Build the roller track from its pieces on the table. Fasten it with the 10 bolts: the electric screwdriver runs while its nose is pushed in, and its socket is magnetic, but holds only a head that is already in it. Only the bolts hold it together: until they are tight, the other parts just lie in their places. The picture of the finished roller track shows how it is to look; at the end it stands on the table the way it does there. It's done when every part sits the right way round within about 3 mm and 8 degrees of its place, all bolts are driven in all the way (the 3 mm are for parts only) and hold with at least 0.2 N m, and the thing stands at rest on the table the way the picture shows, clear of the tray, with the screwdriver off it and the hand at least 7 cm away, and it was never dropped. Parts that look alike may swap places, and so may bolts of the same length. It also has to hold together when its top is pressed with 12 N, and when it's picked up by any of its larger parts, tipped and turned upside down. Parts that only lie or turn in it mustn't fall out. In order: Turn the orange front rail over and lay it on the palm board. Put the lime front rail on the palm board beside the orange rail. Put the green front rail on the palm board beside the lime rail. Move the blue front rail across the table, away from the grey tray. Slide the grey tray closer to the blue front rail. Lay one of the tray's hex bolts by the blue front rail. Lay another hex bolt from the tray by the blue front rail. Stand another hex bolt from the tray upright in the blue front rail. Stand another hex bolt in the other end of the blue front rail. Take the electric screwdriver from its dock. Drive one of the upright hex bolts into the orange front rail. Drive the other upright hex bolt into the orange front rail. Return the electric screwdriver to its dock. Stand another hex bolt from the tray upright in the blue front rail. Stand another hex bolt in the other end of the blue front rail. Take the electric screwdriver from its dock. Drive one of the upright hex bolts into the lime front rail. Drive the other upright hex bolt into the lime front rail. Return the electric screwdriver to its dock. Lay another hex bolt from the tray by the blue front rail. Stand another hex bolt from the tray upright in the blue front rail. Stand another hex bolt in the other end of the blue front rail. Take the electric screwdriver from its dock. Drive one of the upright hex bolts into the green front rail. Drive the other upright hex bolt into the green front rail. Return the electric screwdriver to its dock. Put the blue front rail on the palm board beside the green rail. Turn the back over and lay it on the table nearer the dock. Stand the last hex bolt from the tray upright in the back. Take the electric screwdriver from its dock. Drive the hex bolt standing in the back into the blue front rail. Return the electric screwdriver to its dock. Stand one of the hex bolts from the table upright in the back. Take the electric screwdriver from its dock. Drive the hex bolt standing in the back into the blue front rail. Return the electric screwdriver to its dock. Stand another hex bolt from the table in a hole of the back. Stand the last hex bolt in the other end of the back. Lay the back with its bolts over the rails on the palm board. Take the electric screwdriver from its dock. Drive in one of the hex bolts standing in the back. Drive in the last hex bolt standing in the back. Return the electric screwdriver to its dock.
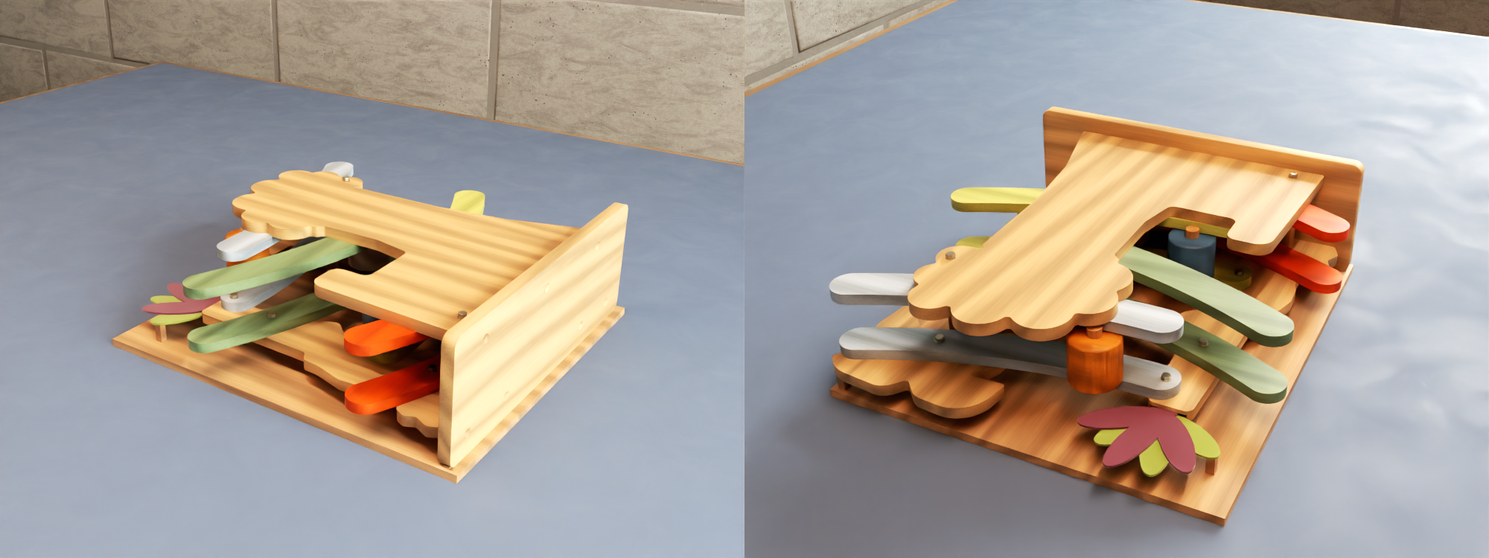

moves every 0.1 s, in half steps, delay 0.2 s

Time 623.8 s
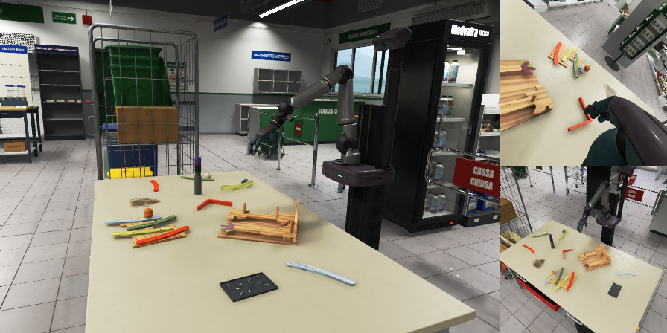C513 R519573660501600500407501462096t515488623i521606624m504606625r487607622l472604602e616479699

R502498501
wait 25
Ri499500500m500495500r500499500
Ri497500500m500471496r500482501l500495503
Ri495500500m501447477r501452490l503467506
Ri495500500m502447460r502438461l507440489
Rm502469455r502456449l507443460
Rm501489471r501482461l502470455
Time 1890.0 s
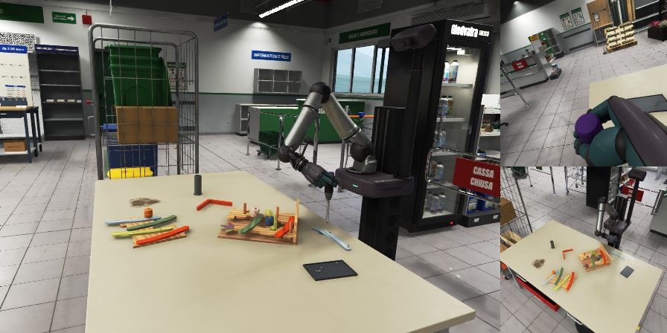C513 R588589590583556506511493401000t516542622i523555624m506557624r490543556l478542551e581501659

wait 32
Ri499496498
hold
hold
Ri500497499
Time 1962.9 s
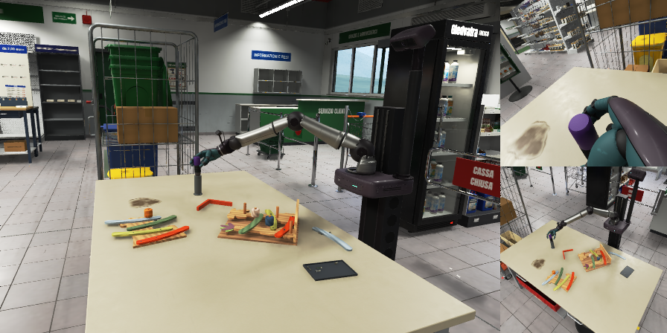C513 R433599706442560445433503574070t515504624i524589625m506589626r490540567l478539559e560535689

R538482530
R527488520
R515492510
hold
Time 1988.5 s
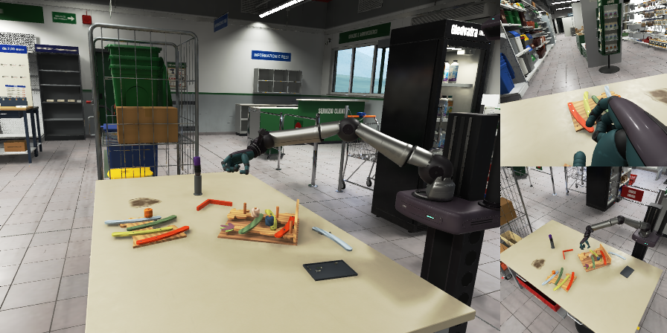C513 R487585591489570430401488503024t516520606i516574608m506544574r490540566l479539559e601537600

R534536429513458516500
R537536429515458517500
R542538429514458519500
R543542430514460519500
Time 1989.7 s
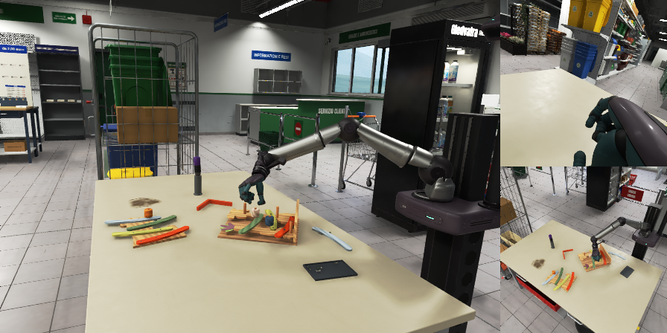C513 R509607554510587452436469430022t517521606i517572607m506544573r490540565l478539559e599535593

R563538429516460520500t500504500i500496500m500500497r500500497l501501497
R566532426514460519500t500503500i500497500m500500497r500500497
R564532427514460519500t501503500i500497500m500500497r500500497l500500498
R560534427514458519500t501503500i500497500m500500497r500500497l500500498
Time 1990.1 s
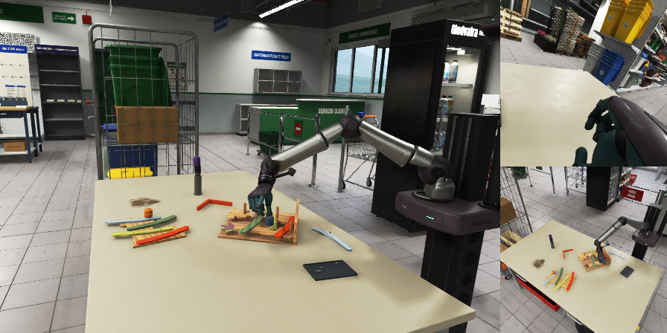C513 R519614542509592462458469415014t516527605i517567606m506544569r490540561l479540555e599532589

R560534427515458517500t501503499i501497500m500500497l500501498
R562536428515458517500t501504499i501496500m500500497r500501497l500501498e495488453
R563536429513460516500t500504499i500496499m500500497l500501498
R565536430513458516500t500504499i500496499
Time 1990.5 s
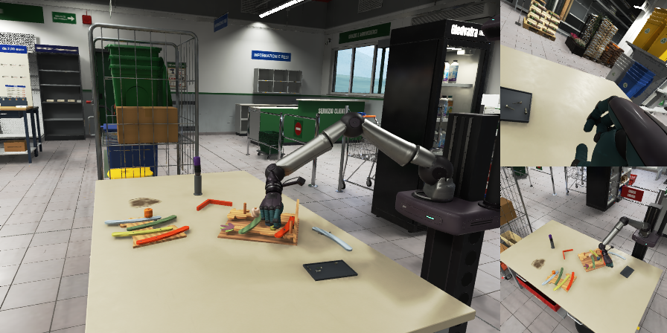C513 R528620532507595471480473406009t518530605i518563606m506544566r490540559l479540553e599530585

R565534430513458513500t500504500i500497500m500501498r500501499l500501499
R562534431513458513500t500503500i500497500l500501499
R563534434514458512500t500503500i500497500r499501499
R564536439514456512500t500497502i499503502m500499511r500499509l501497508
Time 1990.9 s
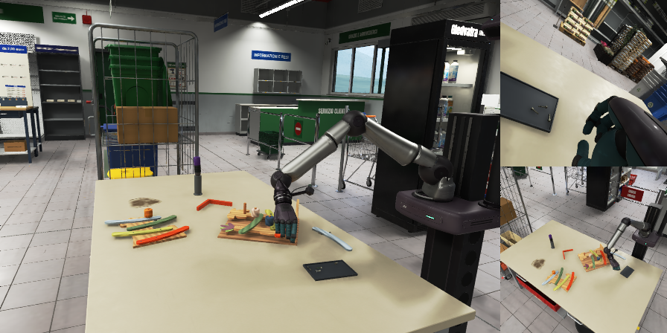C513 R540627518504598482510481402001t518535604i519558606m506545563r490542557l478542551e598528575

R563536444513456509500l501497509
R558536447513456506500r500499508
R549534455511460505500m500500502r500500502l500500502
R540530464509464504500m500500501r500500501
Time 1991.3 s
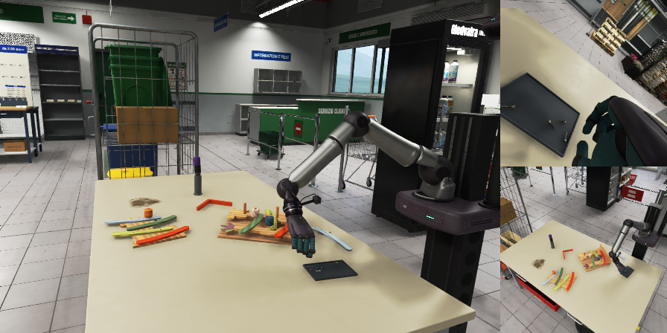C513 R550634508502600491536490407004t518533606i518561608m506543573r490540565l479539559e597529566

R528524475508472503500
R519518486506480502500
R511510495504488501500
hold
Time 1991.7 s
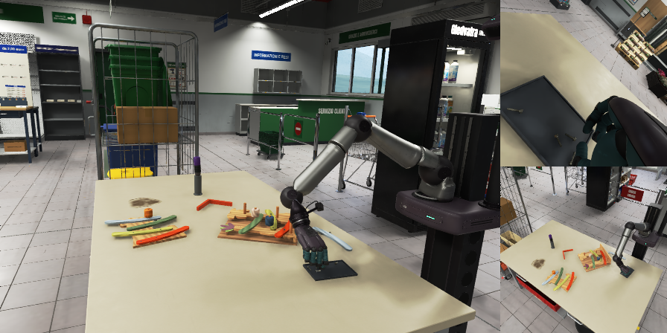C513 R556639503502600496552496415005t518533606i518562608m506543574r490540566l479539559e596532559

hold
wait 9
R503502502500502500500
R504508505
R506514506500504500500
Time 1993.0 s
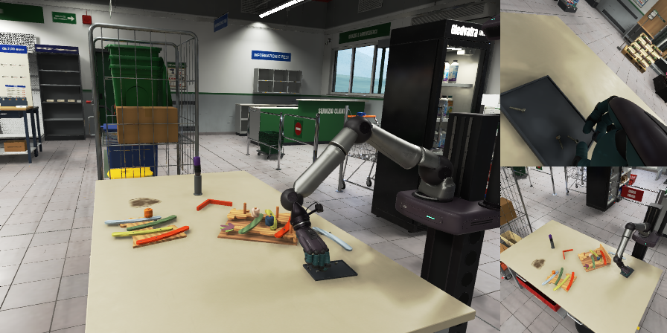C513 R556639503502600497554497416005t518533606i518562608m506543574r490540566l479539559e596532558

R507518507
R507516504498504499500
R506512499
R506506494
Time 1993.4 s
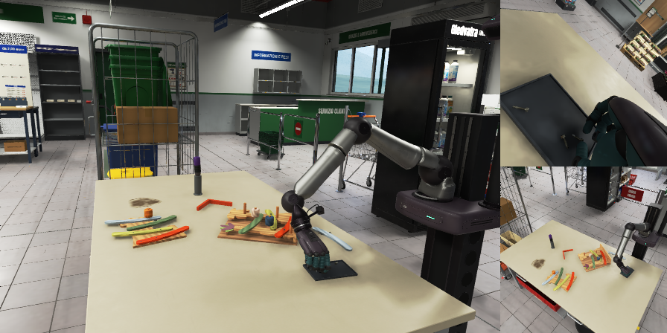C513 R557642504502600497553497415005t518533606i518562608m506543574r490540566l479539559e596533559

R508500488
R509498487
R510498485
R509498487e503496485
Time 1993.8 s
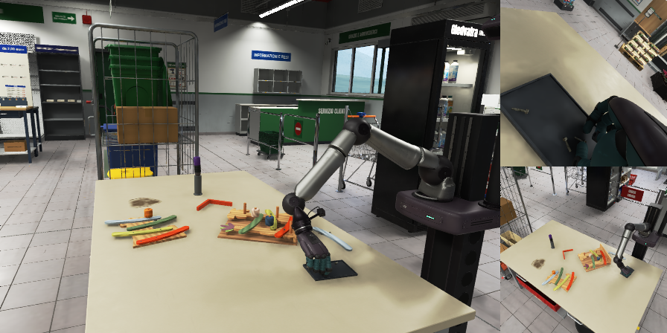C513 R558643502502600497552496415005t518533606i518562608m506543574r490540566l479539559e596533559

R509496489
R505490496
R502486501500496500500
R499486504500486500500
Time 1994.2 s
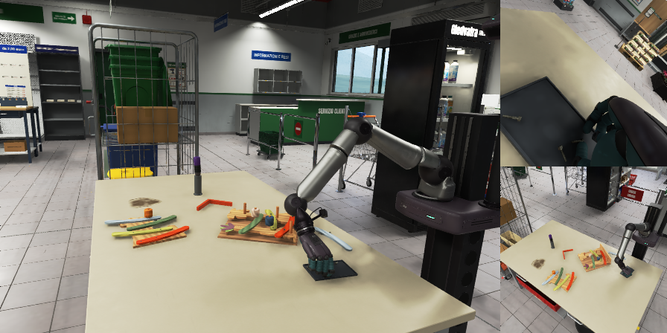C513 R559643500502600497552496415005t518533606i518562608m506543574r490540566l479539559e596532557

R499488504500476500500
R501492503500466500500
R501494503500460500500
R501494503500458500500
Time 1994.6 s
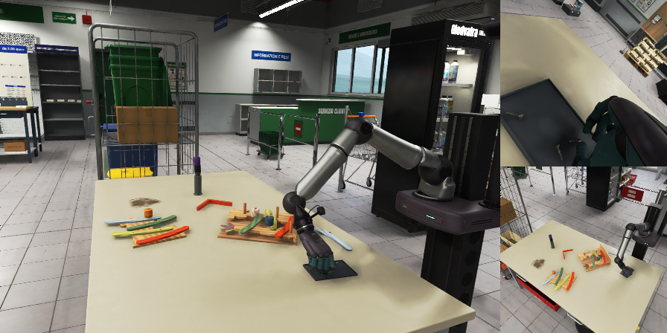C513 R559641501503600497559496420005t518533606i518562608m506543574r490540566l479539559e596533556

R499494502500456500500
R499494502500456500500
R501496503500458500500
R501498503500464500500
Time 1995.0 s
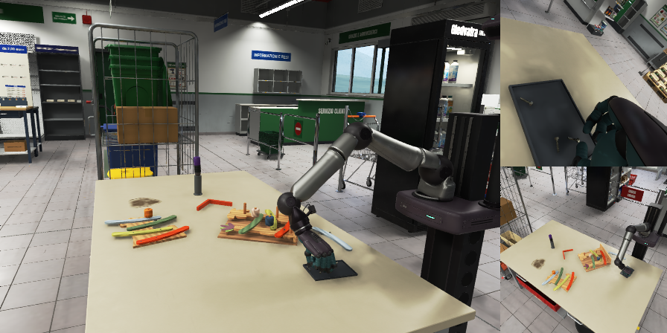C513 R559640501503600497580496440005t518533606i518562608m506543574r490540566l479539559e595538552

R501498503500472500500
hold
hold
hold
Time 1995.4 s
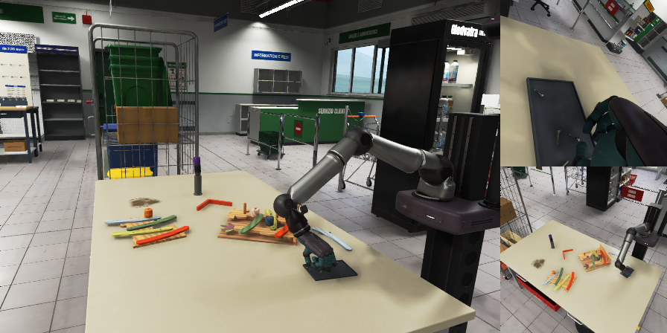C513 R559640501504600498589496455005t518533606i518562608m506543574r490540566l479539559e594542548

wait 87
R503500502500498500500
R504506505
R506512506499496502500
R507518507
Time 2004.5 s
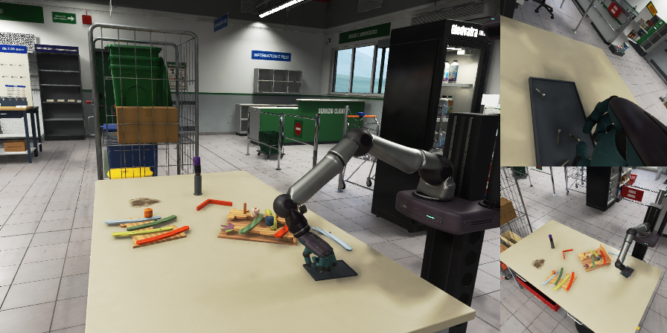C513 R559640501504600498590496456005t518533606i518562608m506543574r490540566l479539559e594542548

R507518504
R505518503500498500500
R502512501
Rt500501500i500499500
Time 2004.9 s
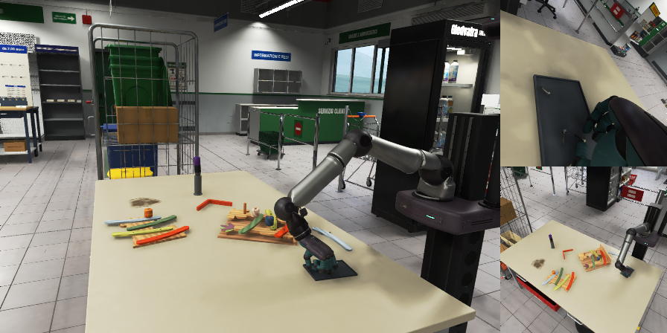C513 R560643502503600498590496458005t518533606i518562608m506543574r490540566l479539559e594543548

Rt500502500
Rt500504499i501496499m500500498r500500498l500500499
Rt500506498i501494498m500500497r500500497l501500497
Rt500506498m500500497
Rt500504498i501496498m500500497r500500497l501501497
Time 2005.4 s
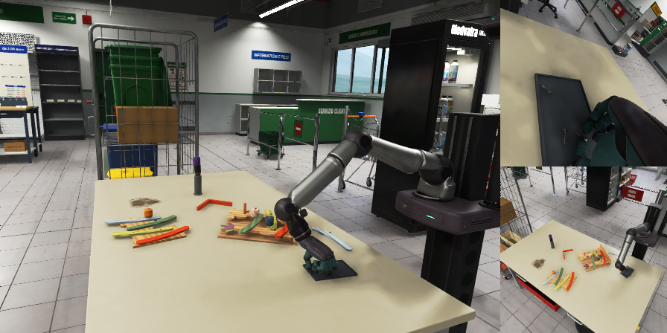C513 R559643502503600498591497458002t518535606i518559607m506543573r490540565l479539559e594543548

R501496503m500500497r500500497l500500497
R501502503t500502500i500498500m500500497
Rm500500497r500500497l500500498
Rt500502500i500498500m500500497l500501498
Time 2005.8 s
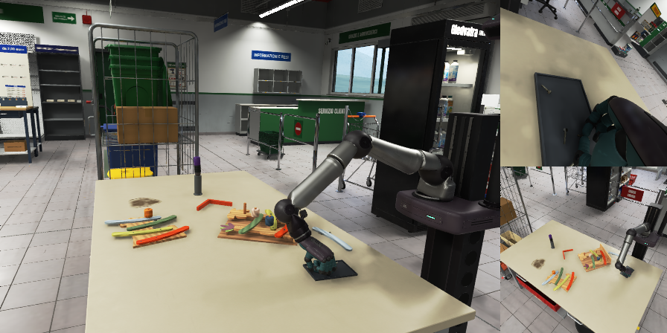C513 R560644502503600498591496458000t518540603i519555605m506543569r490540562l479539555e594544548

R502500501t500503500m500500497r500501497
R500498500i500497500m500500497l500501498
R500494500t500503499m500501498
R502492501t500503499r499501498l500501499
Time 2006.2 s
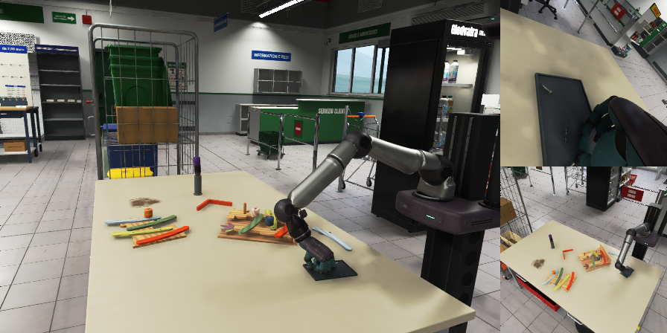C513 R560644502503600498591496458000t518541604i519554606m506543565r490541558l479540553e593544548

R502486501t501504498i501496498m500501499
R502482501m500501499l500501499
R502478501r500502499
R502478501t500504498
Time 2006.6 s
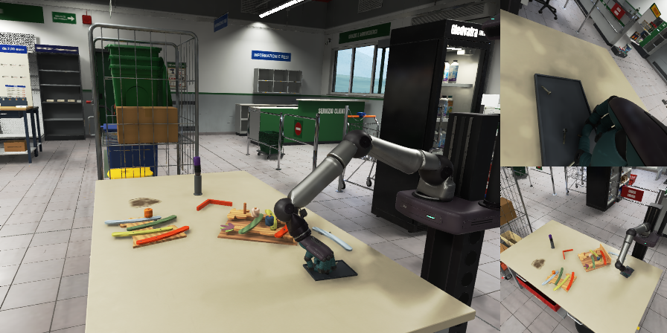C513 R559642502503600498591496458000t518541605i519554606m506544563r490542556l478541551e594542548

R502480501
R502486501
R502492501
hold
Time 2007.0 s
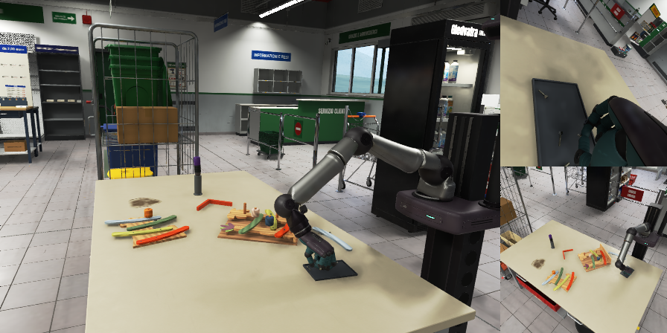C513 R559639502503600498591496458000t518541605i519554606m506545563r490543556l478542550e594540549

hold
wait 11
R502496504500498500500t500503499i500497499
R502494504502496501500
R503490509505492503500
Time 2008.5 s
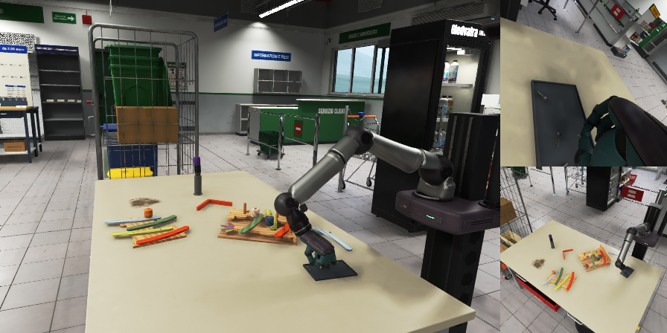C513 R560638502503600498591496458000t518541605i519554607m506545563r490543556l478542550e594540549

R506486513509492508500t500502499l500500501
R507484519514496512500m500500501r500500501
R507484522518500517500i500498499r500499501
R510486525523506520500
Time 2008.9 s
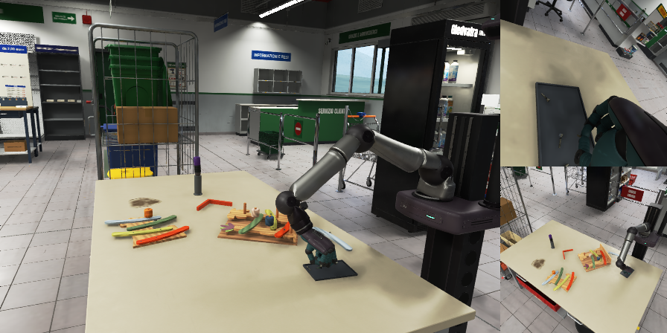C513 R560637504500600503592501462000t518541605i519554607m507545563r490543556l478542551e596537548

R511490527523510523500m500500501
R514492530522510524500r500500501l501500501
R511494534520510525500
R510494535518510524500m500500501e536450485
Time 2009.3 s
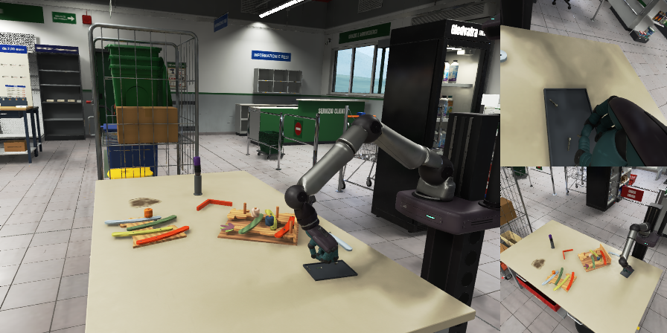C513 R561635509488598516589518459000t518541605i519554607m507545564r490542557l478542552e601527546

R509496537515510524500
R509498537515510524500
R507498536513510523500l500499500
R507496536512508522500
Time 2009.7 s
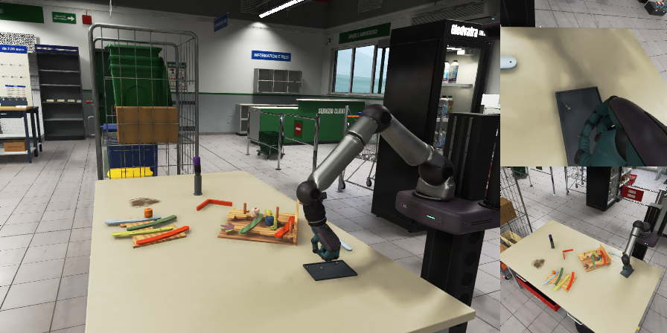C513 R562634515475593527583535456000t518541605i519554607m507545565r490543558l479542552e607519543

R507496536509508523500
R506496538509506523500
R507498536507506522500
R507498536507506522500
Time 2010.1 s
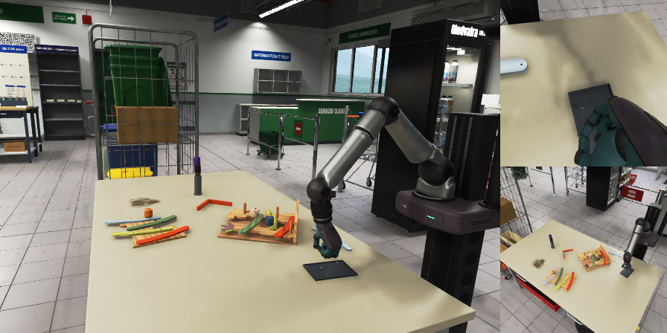C513 R563634521465587535575549455000t518541605i519554607m507545565r490543558l478541552e612513542

R506498535505506522500
R506498535503506521500
R504498534503506521500
R505498532501504520500
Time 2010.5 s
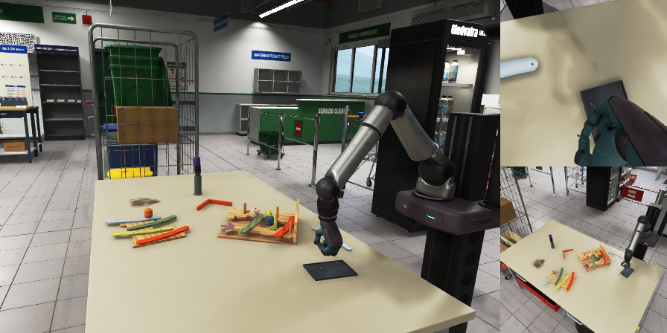C513 R563633528455580539566559454000t518541605i519554607m507545565r490543558l478541552e617508542

R505496532501504520500
R504496534500502519500
R504496534500504519500
R504498531499502516500
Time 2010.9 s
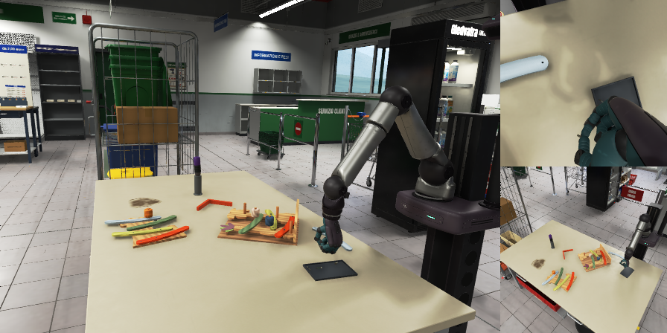C513 R563633533447574541558567453000t518541605i519554607m507545565r490543558l478541552e621505542

R505498529498502518500
R506498528498502518500
R506498528496502517500
R506498528496502517500
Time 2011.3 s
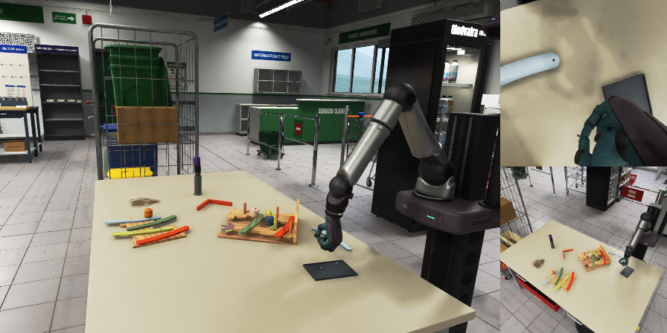C513 R564633538440569542550572452000t518541605i519554607m507545565r490543558l478541552e623502542

R506500528496502517500
R507500529495502516500
R507500526495500516500
R506498528493500514500
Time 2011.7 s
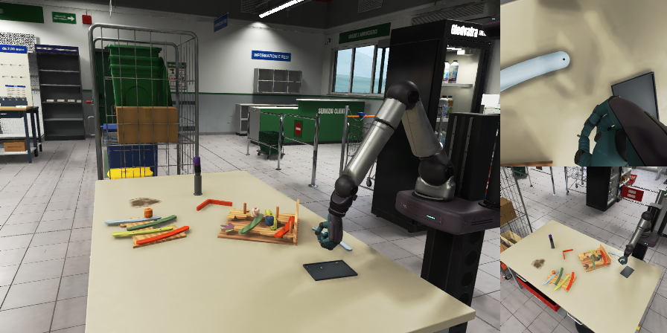C513 R564632543434563541542576450000t518541605i519554607m507545565r490543558l478541552e626501542

R504498527493500514500
R502498526493500514500
R503498524493498514500
R505498525491498513500
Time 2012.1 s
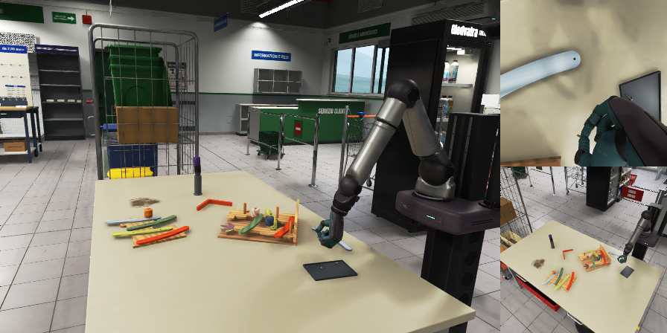C513 R565632547429559539535577447000t518541605i519554607m507545565r490543558l478541552e626499544

R505496525491498513500
R505496525491498511500
R505496525491498511500
R506496523491498511500
